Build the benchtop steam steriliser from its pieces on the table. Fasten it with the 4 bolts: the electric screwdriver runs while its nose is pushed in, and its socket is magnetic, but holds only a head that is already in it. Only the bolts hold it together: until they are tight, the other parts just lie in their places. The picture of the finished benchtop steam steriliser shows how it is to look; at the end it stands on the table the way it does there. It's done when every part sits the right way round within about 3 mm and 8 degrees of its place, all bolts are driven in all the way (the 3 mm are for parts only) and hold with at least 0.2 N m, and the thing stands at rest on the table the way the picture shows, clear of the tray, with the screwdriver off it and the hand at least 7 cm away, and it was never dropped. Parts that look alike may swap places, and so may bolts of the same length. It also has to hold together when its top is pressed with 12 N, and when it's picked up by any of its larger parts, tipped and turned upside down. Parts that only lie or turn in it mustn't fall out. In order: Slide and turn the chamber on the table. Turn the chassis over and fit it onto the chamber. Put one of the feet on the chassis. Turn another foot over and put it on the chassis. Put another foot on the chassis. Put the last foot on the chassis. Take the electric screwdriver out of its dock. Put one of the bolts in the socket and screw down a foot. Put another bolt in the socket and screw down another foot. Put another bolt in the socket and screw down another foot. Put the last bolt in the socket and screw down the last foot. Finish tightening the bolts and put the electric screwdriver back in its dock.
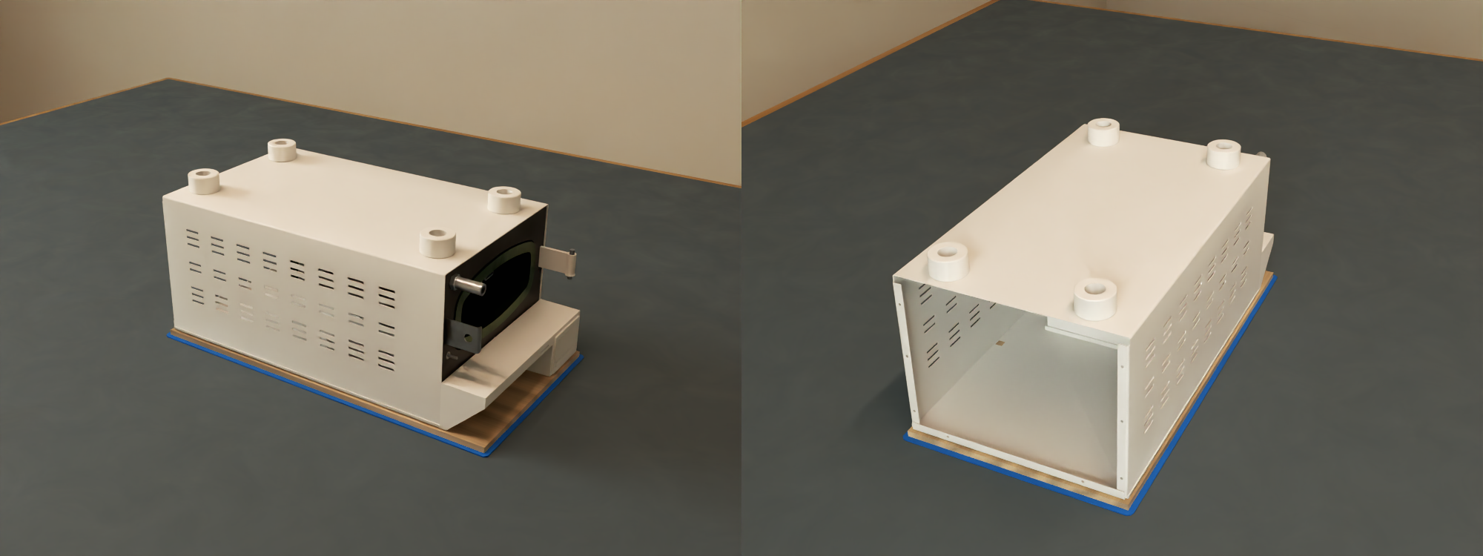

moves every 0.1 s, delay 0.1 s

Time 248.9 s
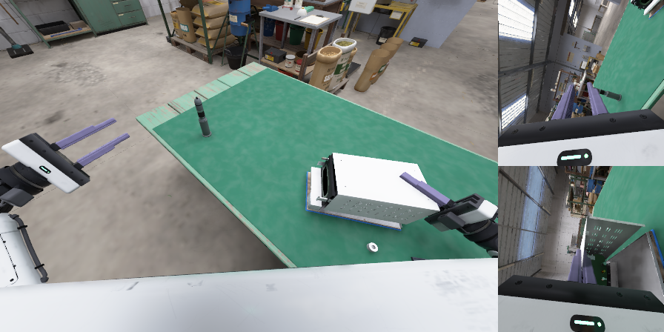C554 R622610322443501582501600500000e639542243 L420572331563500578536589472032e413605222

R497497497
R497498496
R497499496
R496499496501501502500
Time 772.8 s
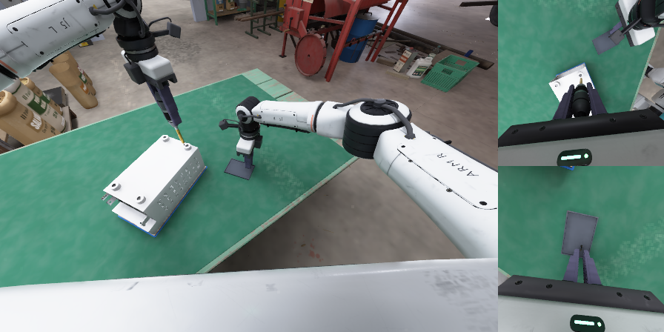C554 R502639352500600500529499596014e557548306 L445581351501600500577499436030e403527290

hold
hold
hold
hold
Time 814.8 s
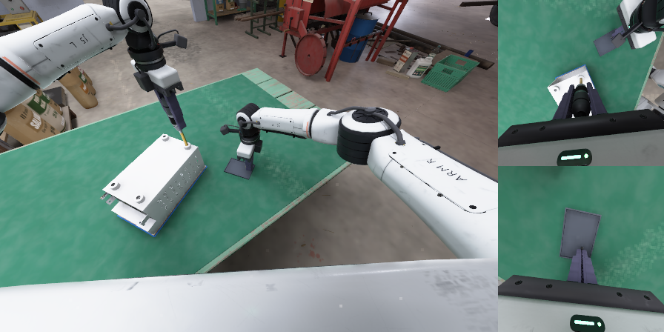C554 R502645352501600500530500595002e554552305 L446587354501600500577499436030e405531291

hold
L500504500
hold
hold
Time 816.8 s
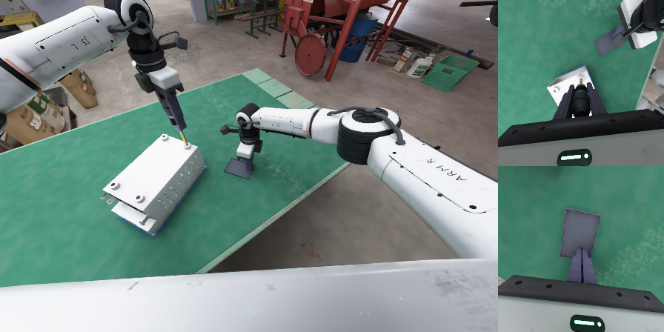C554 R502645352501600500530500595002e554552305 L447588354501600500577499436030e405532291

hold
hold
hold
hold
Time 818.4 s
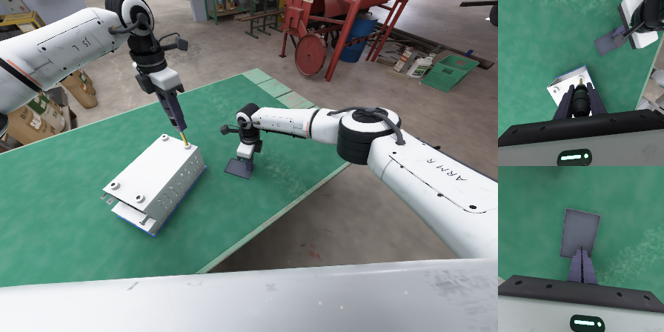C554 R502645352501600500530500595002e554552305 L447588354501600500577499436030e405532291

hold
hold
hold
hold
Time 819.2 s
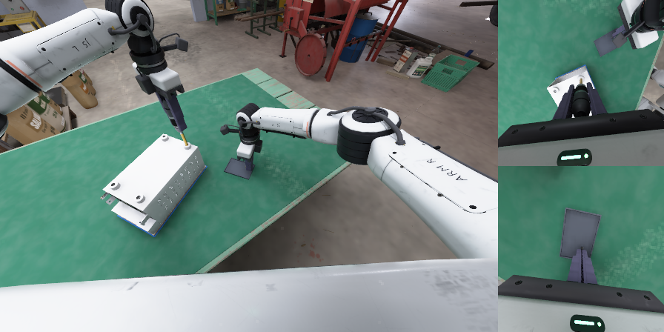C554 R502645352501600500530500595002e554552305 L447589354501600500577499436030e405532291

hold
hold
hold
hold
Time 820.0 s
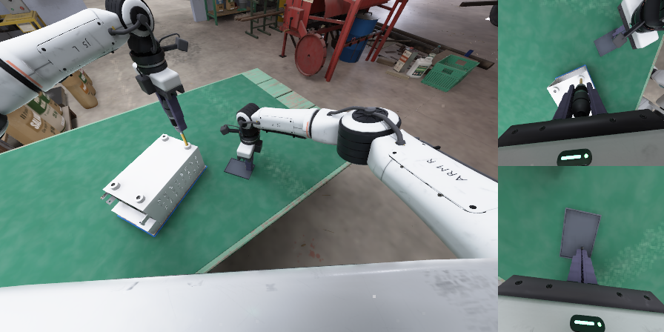C554 R502645352501600500530500595002e554552305 L447589354501600500577499436030e405532291

Le501508500
Re499499499
Le500503500
Re497497498
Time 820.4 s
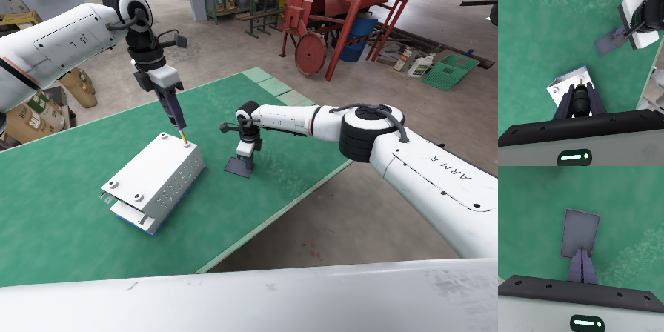C554 R502644352501600500530500595002e554552305 L447588353501600500577499436030e405532291

R500502500 Le500505500
hold
hold
hold
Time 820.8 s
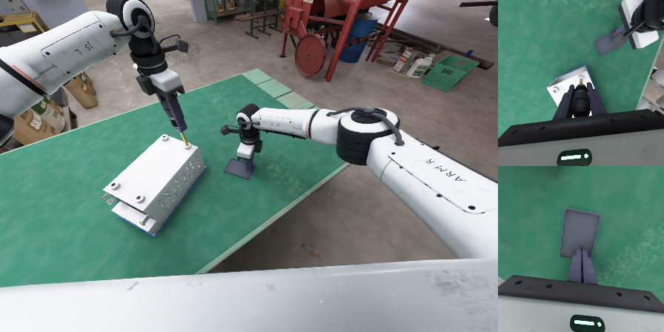C554 R502646352501600500530500595002e554552305 L447589354501600500577499437030e405534291

hold
hold
hold
hold
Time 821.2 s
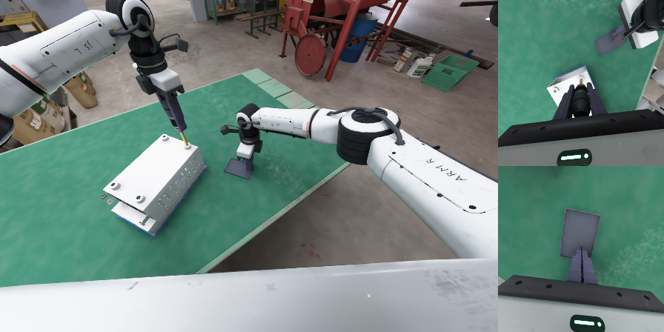C554 R502646352501600500530500595002e554552305 L447589354501600500577499436030e405534291

hold
hold
hold
hold
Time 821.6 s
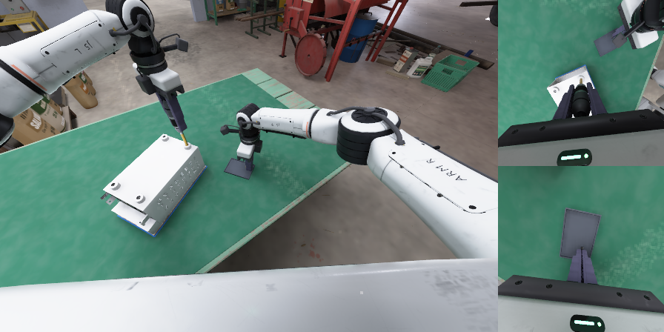C554 R502646352501600500530500595002e554552305 L447589354501600500577499436030e405534291

hold
hold
hold
hold
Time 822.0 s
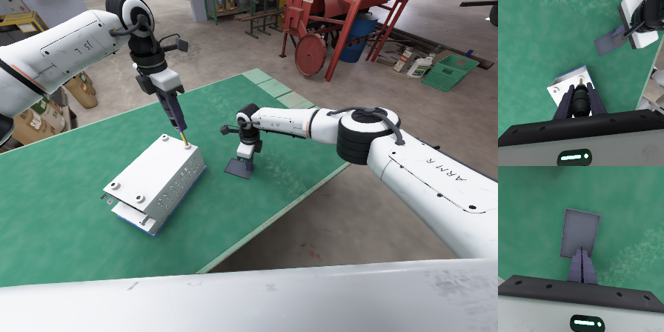C554 R502646352501600500530500595002e554552305 L447589354501600500577499436030e405534291

hold
hold
hold
hold
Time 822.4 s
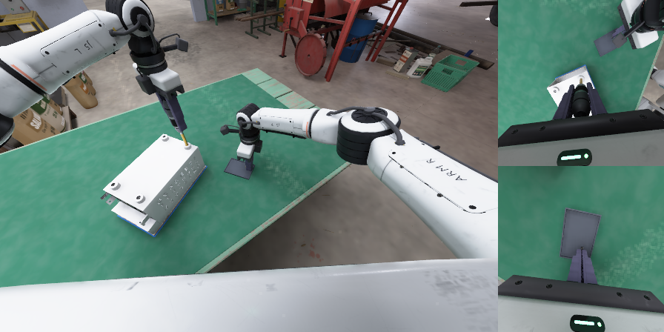C554 R502646352501600500530500595002e554552305 L447589354501600500577499436030e405534291

hold
hold
hold
hold
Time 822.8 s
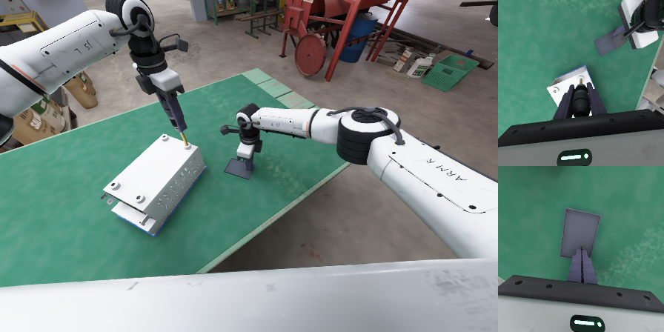C554 R502646352501600500530500595002e554552305 L447589354501600500577499436030e405534291

hold
hold
hold
hold
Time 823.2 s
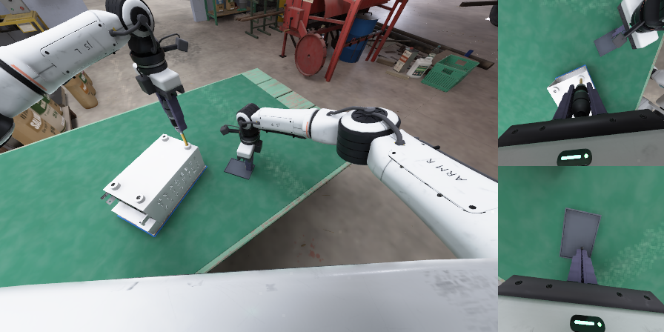C554 R502646352501600500530500595002e554552305 L447589354501600500577499436030e405534291

hold
hold
hold
hold
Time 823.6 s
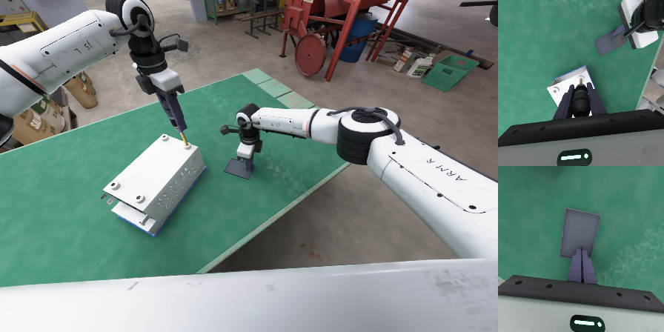C554 R502646352501600500530500595002e554552305 L447589354501600500577499436030e405534291

hold
hold
hold
hold
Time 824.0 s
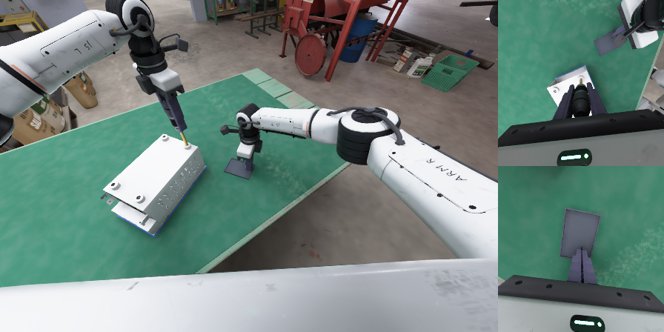C554 R502646352501600500530500595002e554552305 L447589354501600500577499436030e405534291

hold
hold
hold
L500505501
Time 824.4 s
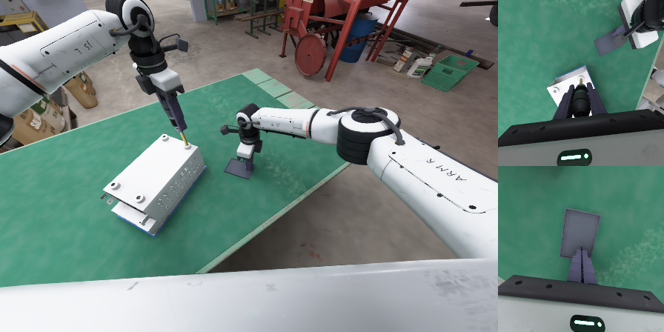C554 R502646352501600500530500595002e554552305 L447589354501600500577499436030e405534291

hold
hold
hold
L500505501
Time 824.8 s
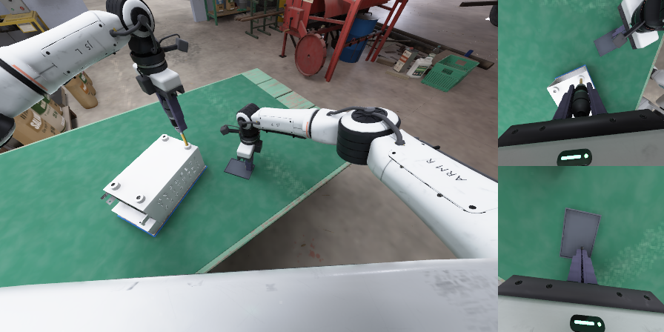C554 R502646352501600500530500595002e554552305 L447589354501600500577499436030e405534291

L500506501
hold
hold
hold
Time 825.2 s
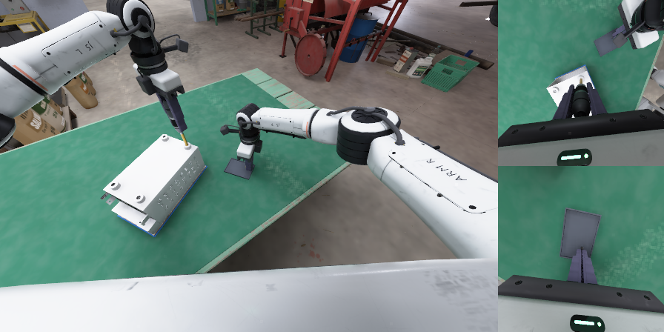C554 R502646352501600500530500595002e554552305 L447589354501600500577499436030e405534291

hold
L500506501
hold
hold
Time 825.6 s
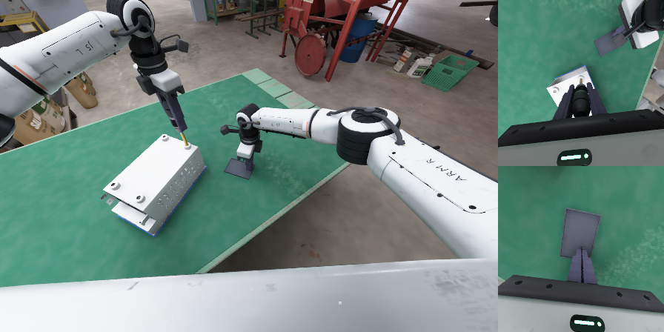C554 R502646352501600500530500595002e554552305 L447589354501600500577499436030e405534291

hold
hold
hold
hold
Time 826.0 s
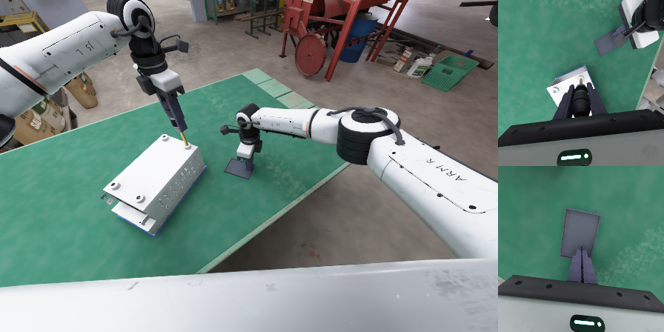C554 R502646352501600500530500595002e554552305 L447589354501600500577499436030e405534291

hold
hold
hold
hold
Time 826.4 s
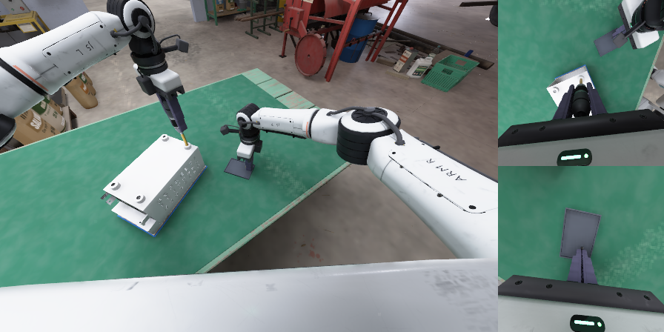C554 R502646352501600500530500595002e554552305 L447589354501600500577499436030e405534291

hold
hold
hold
hold
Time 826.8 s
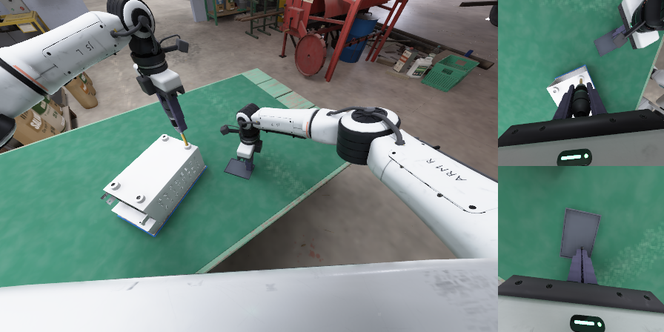C554 R502646352501600500530500595002e554552305 L447589354501600500577499436030e405534291

hold
hold
hold
hold
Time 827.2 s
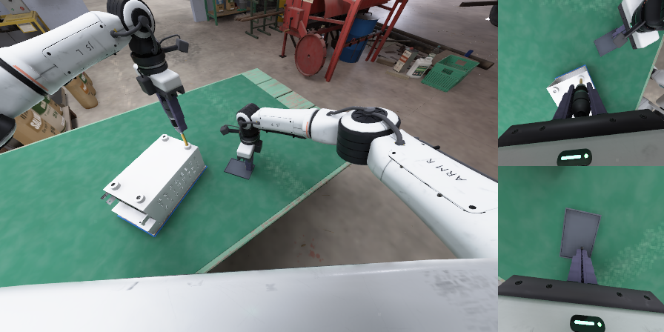C554 R502646352501600500530500595002e554552305 L447589354501600500577499436030e405534291

hold
hold
hold
hold
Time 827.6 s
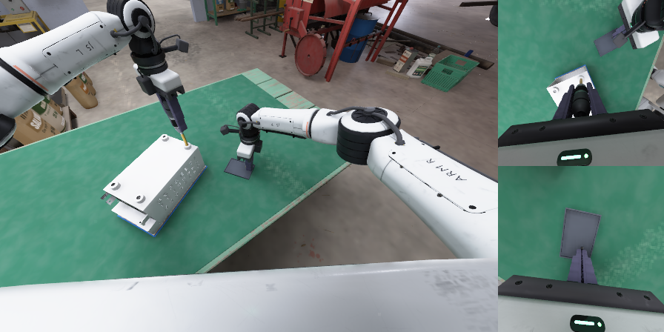C554 R502646352501600500530500595002e554552305 L447589354501600500577499436030e405534291

hold
hold
hold
hold
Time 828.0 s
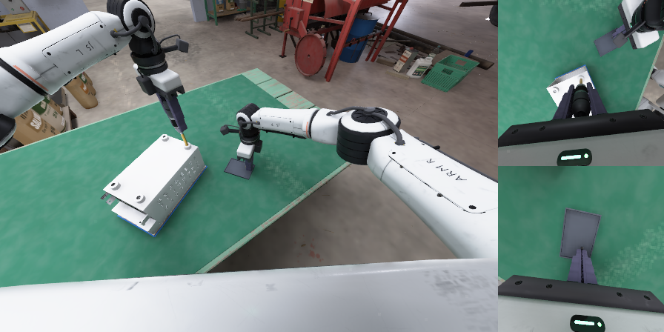C554 R502646352501600500530500595002e554552305 L447589354501600500577499436030e405534291

hold
hold
hold
hold
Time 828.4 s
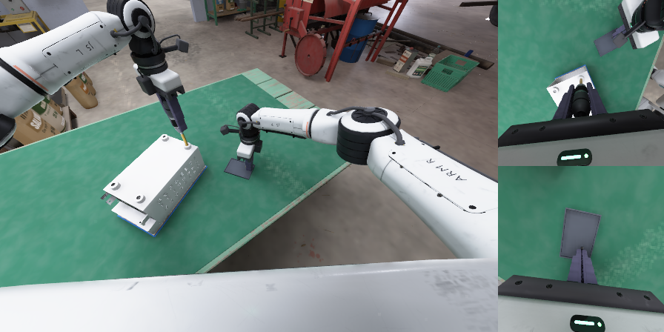C554 R502646352501600500530500595002e554552305 L447589354501600500577499436030e405534291

hold
hold
hold
hold
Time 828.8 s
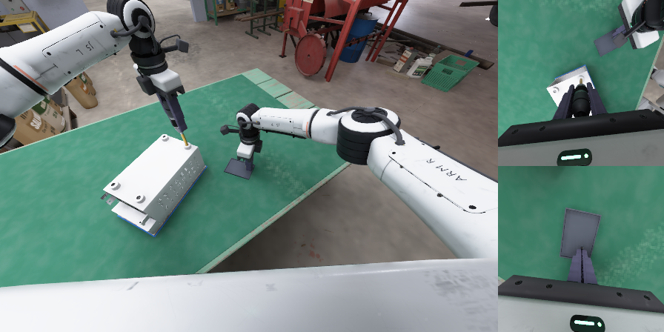C554 R502646352501600500530500595002e554552305 L447589354501600500577499436030e405534291

hold
hold
hold
hold
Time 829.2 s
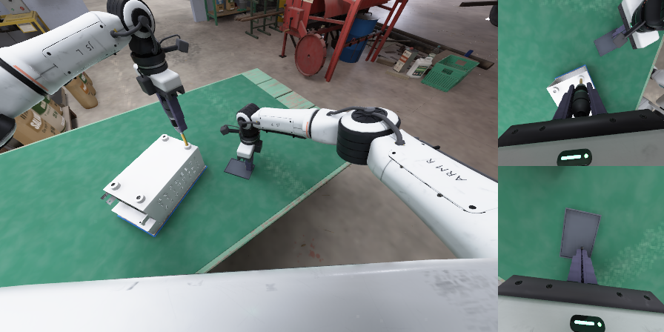C554 R502646352501600500530500595002e554552305 L447589354501600500577499436030e405534291

hold
hold
hold
hold
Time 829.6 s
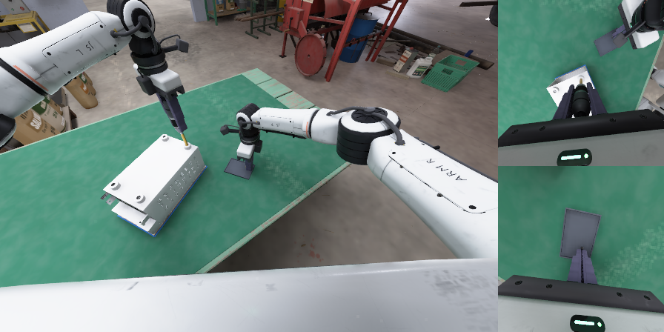C554 R502646352501600500530500595002e554552305 L447589354501600500577499436030e405534291

hold
hold
hold
hold
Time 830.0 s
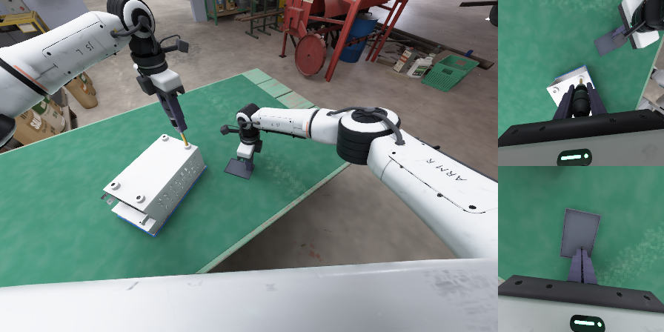C554 R502646352501600500530500595002e554552305 L447589354501600500577499436030e405534291

hold
hold
hold
hold
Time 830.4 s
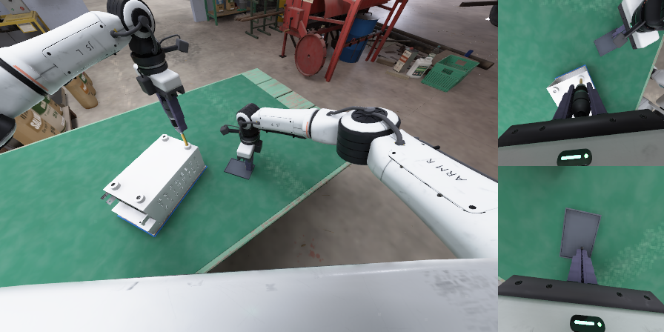C554 R502646352501600500530500595002e554552305 L447589354501600500577499436030e405534291

hold
hold
hold
hold
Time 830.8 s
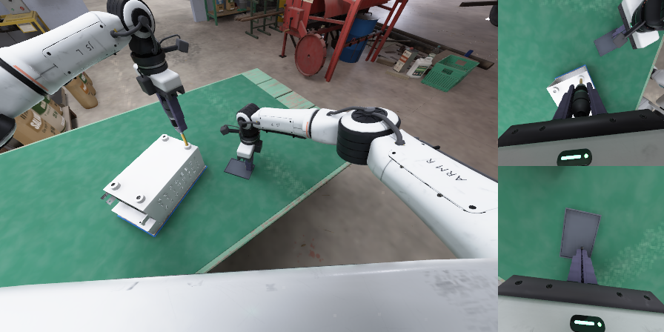C554 R502646352501600500530500595002e554552305 L447589354501600500577499436030e405534291

hold
hold
hold
hold
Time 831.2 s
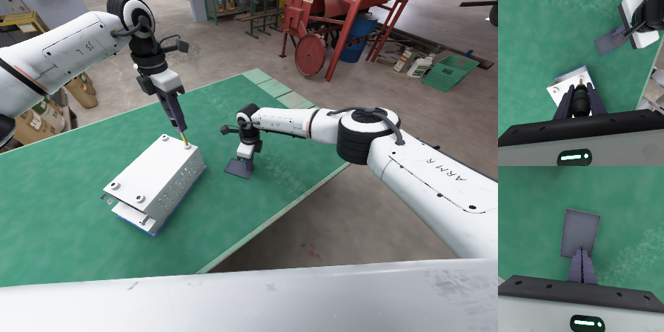C554 R502646352501600500530500595002e554552305 L447589354501600500577499436030e405534291

hold
hold
hold
hold
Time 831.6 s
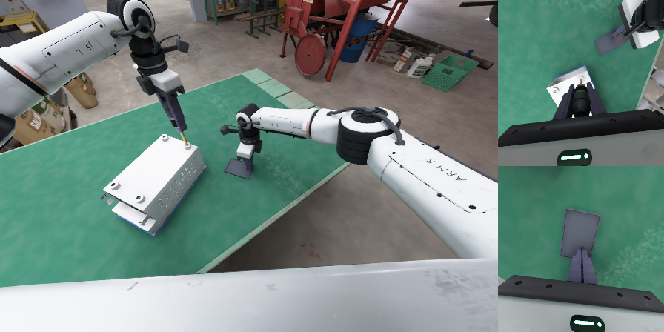C554 R502646352501600500530500595002e554552305 L447589354501600500577499436030e405534291

hold
hold
hold
hold
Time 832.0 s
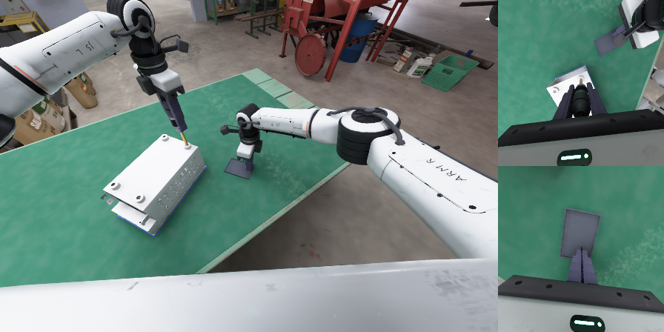C554 R502646352501600500530500595002e554552305 L447589354501600500577499436030e405534291

hold
hold
hold
hold
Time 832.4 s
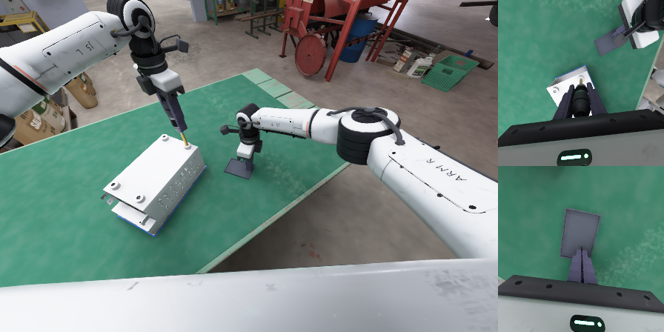C554 R502646352501600500530500595002e554552305 L447589354501600500577499436030e405534291

hold
hold
hold
hold
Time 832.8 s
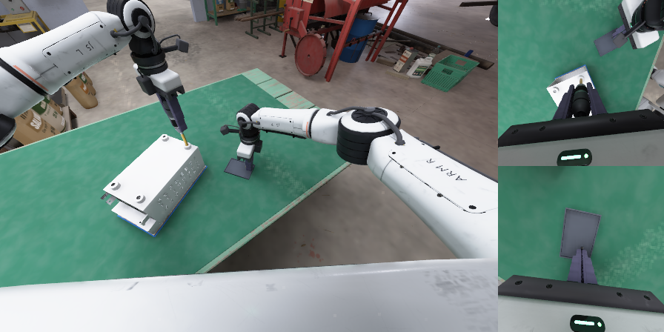C554 R502646352501600500530500595002e554552305 L447589354501600500577499436030e405534291

hold
hold
hold
hold
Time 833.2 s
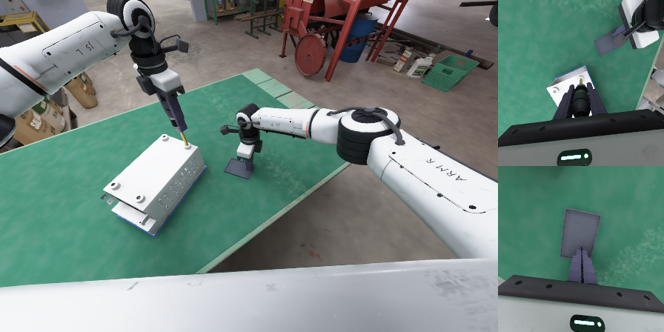C554 R502646352501600500530500595002e554552305 L447589354501600500577499436030e405534291

hold
hold
hold
hold
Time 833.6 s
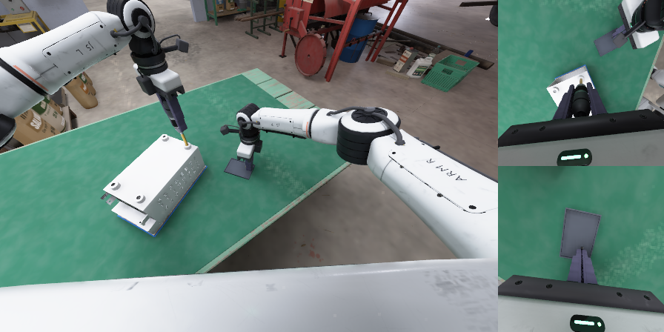C554 R502646352501600500530500595002e554552305 L447589354501600500577499436030e405534291

hold
R500497500 L500505501
R499487500500500501500 L500502501
R498481499502500504500 L500499501
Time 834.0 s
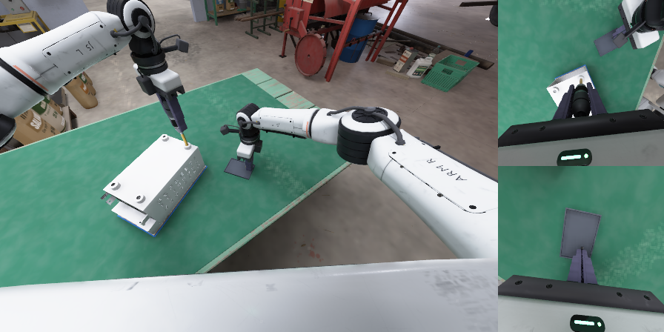C554 R502644352501600500530500595002e555551306 L447589354501600500577499436030e405534291

R498483497503501510500 L500497501
R497487495504501514500 L500495501
R497488494505501516500 L501489501
R497486493506502517500 L502483500500499499500
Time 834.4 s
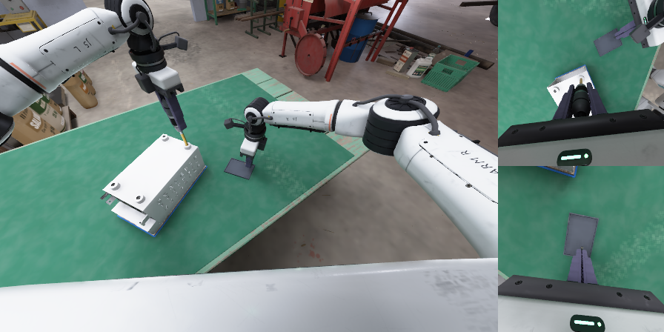C554 R501637350485599506531499595002e573547306 L446588353501600500577499436030e406533291

R498485493505502517500 L506484498498498497500
R497486493505501517500 L512491497496496494500
R497486493505501517500 L520499496494494490500
R497485492506501516500 L527505494493492488500
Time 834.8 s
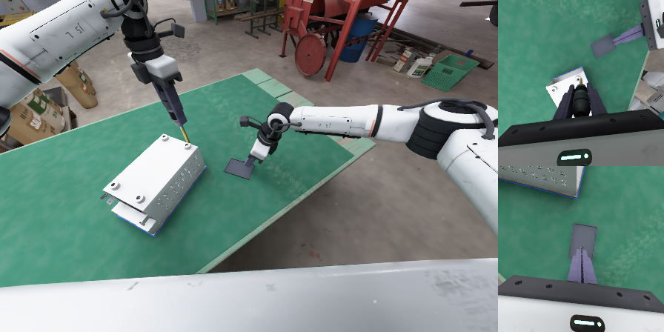C554 R500630347461591515534499594002e591548301 L451582353509600496579491440030e408532292

R496484492506501516500 L532510494492492487500
R496485492505501516500 L535511495492492486500
R497485493505501516500 L537512495492492486500
R498487494504501514500 L537511495493491486500
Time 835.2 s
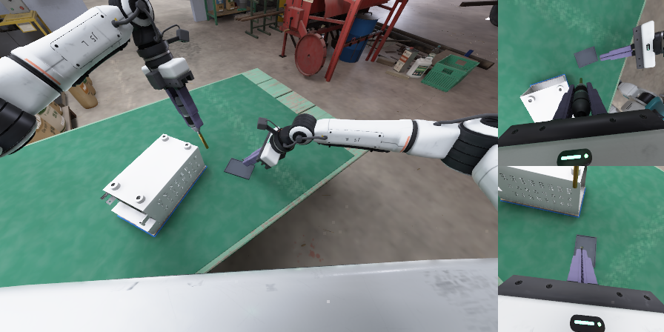C554 R498623344441577523536499593002e604552293 L465587351530594486582467453030e412538294

R500491495503501510500 L536511495493492487500
R500494498502500506500 L530509495494493489500
R500497499501500503500 L522507496495495492500
L514504498497497495500
